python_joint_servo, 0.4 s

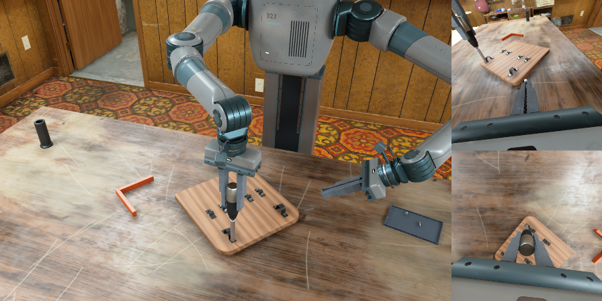R joints 90 1 -94 48 -88 86 55, 756 13 162, 0 0 -100, -13 -99 0, 31. L joints 63 64 -88 100 136 -45 94, 541 231 78, 4 -83 -55, -100 -5 1, 3. Torso joints 692. Base. Camera 1486 259 857, -77 -28 -57, -33 94 -1
right.servo_j([1.563, 0.016, -1.642, 0.841, -1.532, 1.509, 0.952])
right.gripper.move(0.031)
left.servo_j([1.093, 1.122, -1.539, 1.739, 2.374, -0.786, 1.644])
left.gripper.move(0.003)
torso.move(0.692)
base.move(0.000, 0.000, 0.000)

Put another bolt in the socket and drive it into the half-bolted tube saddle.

right.servo_j([1.556, 0.013, -1.645, 0.832, -1.534, 1.506, 0.947])
right.gripper.move(0.022)
left.servo_j([1.026, 1.182, -1.539, 1.859, 2.393, -0.531, 1.708])
left.gripper.move(0.000)
